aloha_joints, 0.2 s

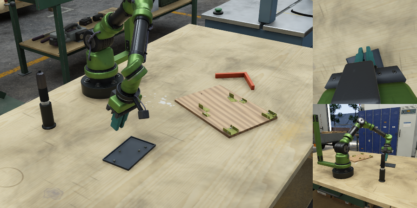R joints 2 47 -47 91 -7 87 106, 307 -257 834, -38 3 -92, 8 100 0, 11. Camera 1064 -1059 1503, -53 70 -48, 80 59 -2
[0.038, 0.821, -0.826, 1.587, -0.115, 1.525, 1.858, 0.11]

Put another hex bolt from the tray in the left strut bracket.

[0.041, 0.867, -0.784, 1.498, -0.026, 1.528, 1.969, 0.11]
